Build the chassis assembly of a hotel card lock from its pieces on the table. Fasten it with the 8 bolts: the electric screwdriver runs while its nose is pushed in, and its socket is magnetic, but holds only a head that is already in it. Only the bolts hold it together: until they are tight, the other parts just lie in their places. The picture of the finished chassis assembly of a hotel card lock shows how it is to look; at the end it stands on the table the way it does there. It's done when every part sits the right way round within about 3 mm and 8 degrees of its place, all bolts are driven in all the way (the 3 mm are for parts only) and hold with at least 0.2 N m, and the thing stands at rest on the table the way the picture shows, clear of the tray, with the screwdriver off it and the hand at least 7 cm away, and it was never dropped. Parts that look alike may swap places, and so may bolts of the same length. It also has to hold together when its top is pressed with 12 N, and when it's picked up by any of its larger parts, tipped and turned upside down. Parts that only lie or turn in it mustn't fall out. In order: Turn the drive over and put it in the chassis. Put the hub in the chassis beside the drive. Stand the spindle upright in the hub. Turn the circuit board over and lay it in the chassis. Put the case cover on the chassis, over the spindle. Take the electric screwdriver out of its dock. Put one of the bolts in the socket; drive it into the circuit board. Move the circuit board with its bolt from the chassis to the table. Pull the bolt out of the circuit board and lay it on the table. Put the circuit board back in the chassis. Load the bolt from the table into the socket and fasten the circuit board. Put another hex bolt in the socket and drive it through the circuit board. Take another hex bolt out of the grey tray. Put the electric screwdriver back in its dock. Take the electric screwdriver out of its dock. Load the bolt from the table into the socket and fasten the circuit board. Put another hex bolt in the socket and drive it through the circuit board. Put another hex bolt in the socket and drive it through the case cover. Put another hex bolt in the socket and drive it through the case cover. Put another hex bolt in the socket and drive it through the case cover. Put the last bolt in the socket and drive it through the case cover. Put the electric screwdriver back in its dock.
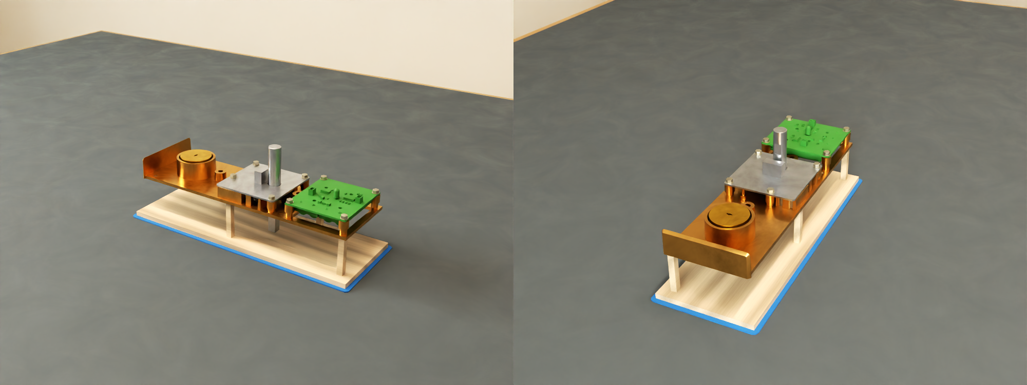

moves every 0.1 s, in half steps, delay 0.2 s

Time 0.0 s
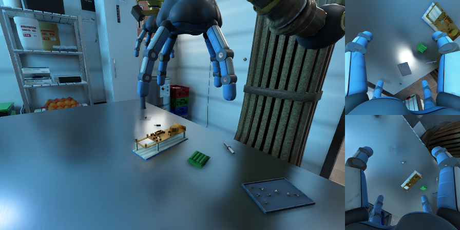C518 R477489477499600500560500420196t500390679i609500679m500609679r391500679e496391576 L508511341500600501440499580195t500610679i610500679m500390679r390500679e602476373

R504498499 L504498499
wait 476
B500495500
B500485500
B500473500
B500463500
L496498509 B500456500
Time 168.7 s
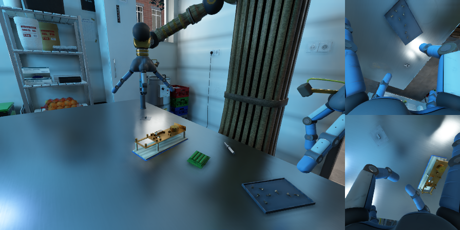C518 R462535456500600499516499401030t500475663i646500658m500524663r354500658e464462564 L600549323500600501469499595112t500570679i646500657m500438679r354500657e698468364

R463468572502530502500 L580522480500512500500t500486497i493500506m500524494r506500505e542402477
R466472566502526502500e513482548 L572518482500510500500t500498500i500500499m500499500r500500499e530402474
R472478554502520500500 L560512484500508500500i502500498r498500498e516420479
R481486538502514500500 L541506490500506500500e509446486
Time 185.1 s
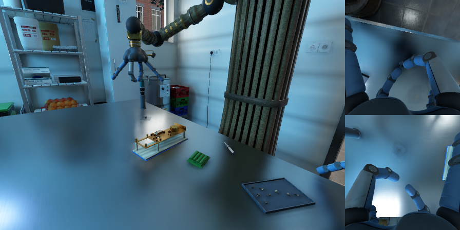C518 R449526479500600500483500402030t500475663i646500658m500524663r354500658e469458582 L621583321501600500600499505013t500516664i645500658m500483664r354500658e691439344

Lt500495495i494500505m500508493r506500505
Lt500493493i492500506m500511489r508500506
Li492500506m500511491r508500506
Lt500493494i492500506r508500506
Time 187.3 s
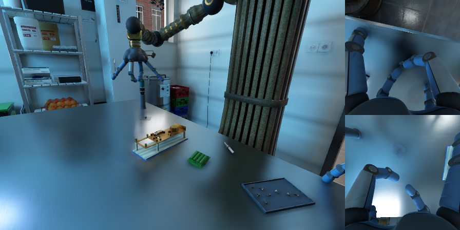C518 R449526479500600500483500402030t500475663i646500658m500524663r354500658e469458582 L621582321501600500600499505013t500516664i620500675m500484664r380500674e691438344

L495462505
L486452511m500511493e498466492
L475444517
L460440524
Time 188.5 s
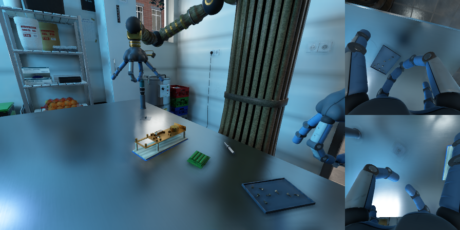C518 R449526479500600500483500402030t500475663i646500658m500524663r354500658e469458582 L595554337500600501600500506013t500516663i616500677m500483664r384500677e682426336

L418496551502500502500
L421496552502502502500
L421496552502502502500e425528480
L420496550502500502500
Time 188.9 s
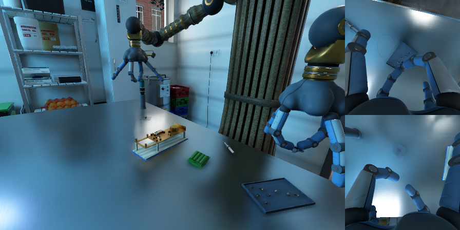C518 R449526479500600501483500402030t500475663i646500658m500524663r354500658e469458582 L577552347499600503600501505013t500516663i616500677m500483664r384500677e667432331

L418496551503500504500
L421498552
L421500552e413528493
L421502552502500502500
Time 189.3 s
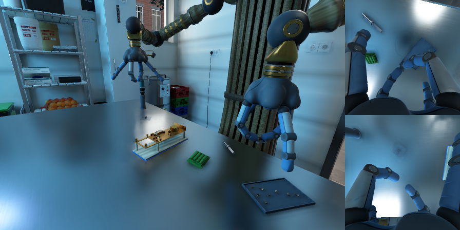C518 R449526479500600501483500402030t500475663i646500658m500524663r354500658e469458582 L559552359498600505600502504013t500516663i616500677m500483664r384500677e651439328

L418500551
L420500548503502504500m500511491
L422500548e414522507
L422500550
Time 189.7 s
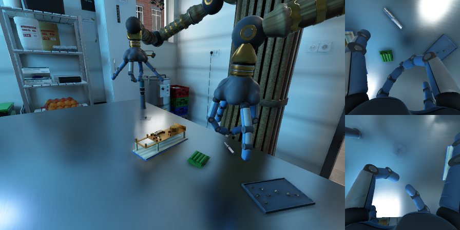C518 R449526479500600501483500402030t500475663i646500658m500524663r354500658e469458582 L541552370498600506600502504013t500516663i616500677m500483664r384500677e632446328

L420500548500500502500
L420500548503500504500
L420502550e415520523
L422506550
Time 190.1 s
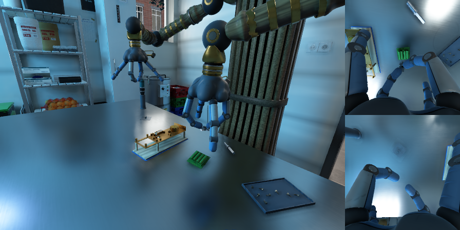C518 R449526479500600500483500402030t500475663i646500658m500524663r354500658e469458582 L523552380497600507600503504013t500516663i616500677m500483664r384500677e613451331

L422510548501502504500
L422514548503502504500e419522536
L424518547
L427522545501500504500
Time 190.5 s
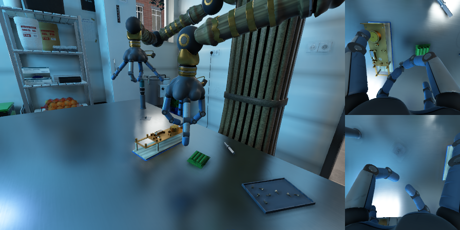C518 R449526479500600500483500402030t500475663i646500658m500524663r354500658e469458582 L505554391496600509600504503013t500516663i616500677m500483664r384500677e594455338

L438526539501500504500e437520541
L451526532
L467524521
L482520512501500504500
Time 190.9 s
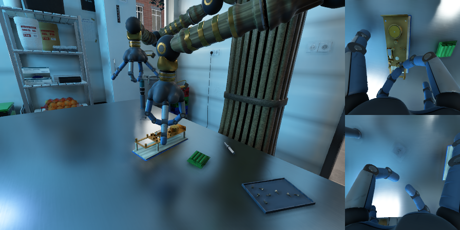C518 R449526479500600500483500402030t500475663i646500658m500524663r354500658e469458582 L489560401495599510600504503013t500516663i616500677m500483664r384500677e580459347

L494514503
L502510502
hold
hold
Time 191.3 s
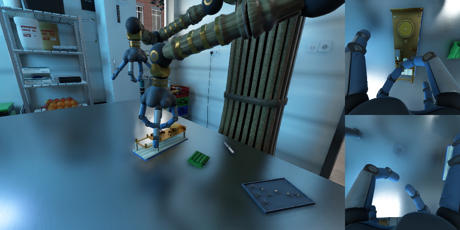C518 R449526479500600500483500402030t500475663i646500658m500524663r354500658e469458582 L485564403494599510600505503013t500516663i616500677m500483664r384500677e578461350

hold
L502498500500500500500
hold
hold
hold
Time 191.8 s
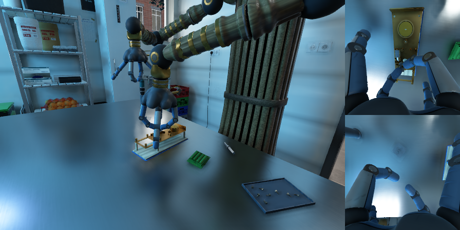C518 R449526479500600500483500402030t500475663i646500658m500524663r354500658e469458582 L485565404494599510600506503013t500516663i616500677m500483664r384500677e578462350

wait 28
Lm499511492
hold
hold
Lm500511492
hold
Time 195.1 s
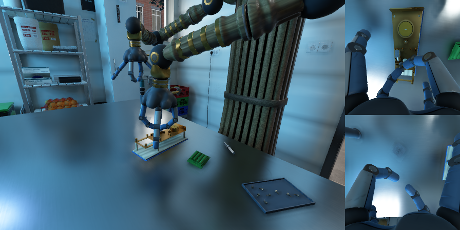C518 R449526479500600500483500402030t500475663i646500658m500524663r354500658e469458582 L485565404494599510600506503013t500516663i616500677m499484664r384500677e578462350

Lm501511492
hold
hold
hold
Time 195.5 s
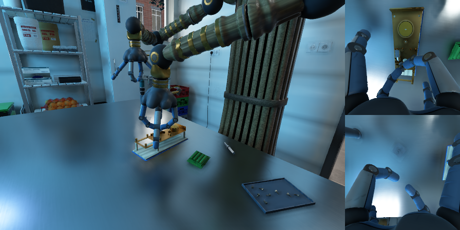C518 R449526479500600500483500402030t500475663i646500658m500524663r354500658e469458582 L485565404494599510600506503013t500516663i616500677m500484664r384500677e578462350

hold
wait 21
L504502497
L504508497500498498500
L504516497498498498500
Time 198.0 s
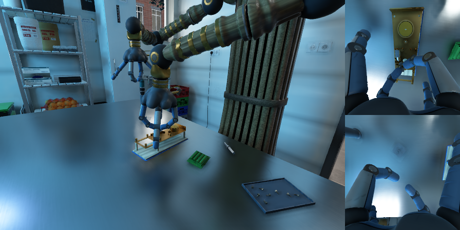C518 R449526479500600500483500402030t500475663i646500658m500524663r354500658e469458582 L485565403494599510600506503013t500516663i616500677m500484664r384500677e578462350

L504520497496498499500
L504518497
L504516499
L502512500500498500500
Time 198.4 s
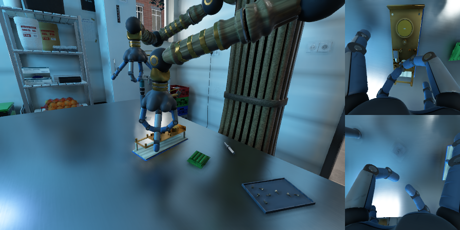C518 R449526479500600500483500402030t500475663i646500658m500524663r354500658e469458582 L485569403495600508600504504013t500516663i616500677m500484664r384500677e577463351

L502506500
L502502500e493496503
L502502498m499511492
hold
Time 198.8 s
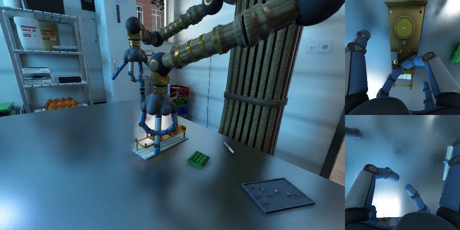C518 R449526479500600500483500402030t500475663i646500658m500524663r354500658e469458582 L485571402496600508600504505013t500516663i616500677m500484664r384500677e577464352

L502502500
Lm499510493
hold
hold
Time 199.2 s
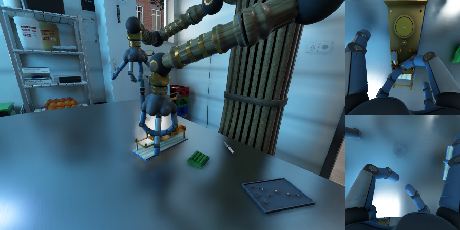C518 R449526479500600500483500402030t500475663i646500658m500524663r354500658e469458582 L485572402495600508600504505013t500516663i616500677m500484663r384500677e577464352

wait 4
Lm499509494
hold
Lm499508495
Lt500497498m500504498
Lt500501500m500499500
hold
Lt500502500m500498500
Lt500503500m500497501
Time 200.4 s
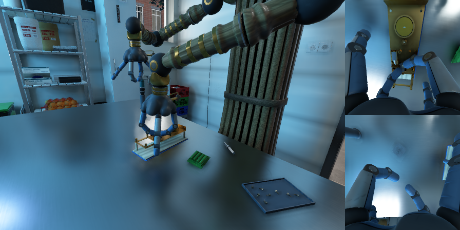C518 R449526479500600500483500402030t500475663i646500658m500524663r354500658e469458582 L485572402495600508600504505013t500517664i616500677m500484662r384500677e577464352

Lt500504500m500494501
Lt500504500m500493501
Lt500502500
Lm500495502
